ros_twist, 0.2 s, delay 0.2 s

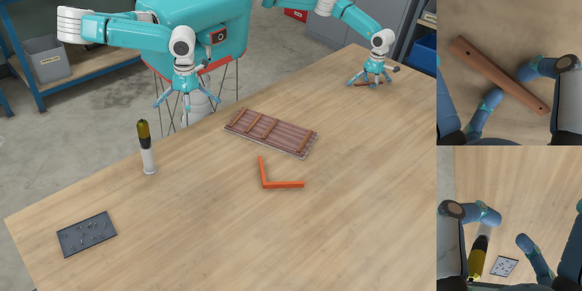R 396 -331 220, 0 1 -100, 83 -55 -1, 26, tips 0 -20 111, 96 0 109, 0 20 112, -96 0 108. L 536 533 -1, 0 0 -100, 85 -52 0, 26, tips 0 20 111, 96 0 109, 0 -19 111, -96 0 108. Base. Camera 1155 -854 903, -56 48 -68, 65 76 0

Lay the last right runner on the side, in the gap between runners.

right_twist: {linear: {x: 0.000, y: 0.000, z: 0.000}, angular: {x: 0.00, y: 0.00, z: 0.00}}
right_gripper: {position: 0.027}
right_thumb: {thumb_x: 0.000, thumb_y: 0.000, thumb_z: 0.000}
right_index: {index_x: 0.000, index_y: 0.000, index_z: 0.000}
right_middle: {middle_x: 0.000, middle_y: 0.000, middle_z: 0.000}
right_ring: {ring_x: 0.000, ring_y: 0.000, ring_z: 0.000}
left_twist: {linear: {x: 0.000, y: 0.000, z: 0.000}, angular: {x: 0.00, y: 0.00, z: 0.00}}
left_gripper: {position: 0.013}
left_thumb: {thumb_x: 0.000, thumb_y: -0.012, thumb_z: 0.000}
left_index: {index_x: 0.000, index_y: 0.000, index_z: 0.000}
left_middle: {middle_x: 0.000, middle_y: 0.014, middle_z: -0.002}
left_ring: {ring_x: 0.000, ring_y: 0.000, ring_z: 0.000}
cmd_vel: {linear: {x: 0.000, y: 0.000}, angular: {z: 0.00}}
